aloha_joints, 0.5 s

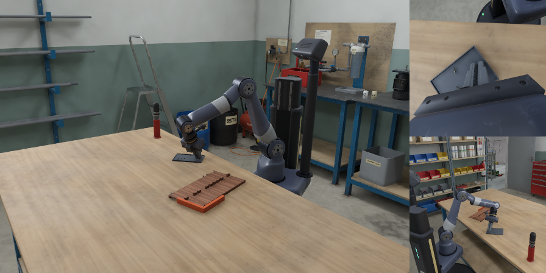R joints 40 33 79 -18 93 147, 312 -297 19, -51 3 -86, 7 100 -1, 6. Torso joints 247. Base. Camera 1806 550 660, -84 -46 -30, -48 88 0
[0.693, 0.577, 1.376, -0.312, 1.628, 2.572, 0.06, 0.247, 0.000, 0.000, 0.000]

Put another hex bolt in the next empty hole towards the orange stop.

[0.698, 0.563, 1.224, -0.163, 1.791, 2.301, 0.05, 0.247, 0.000, 0.000, 0.000]
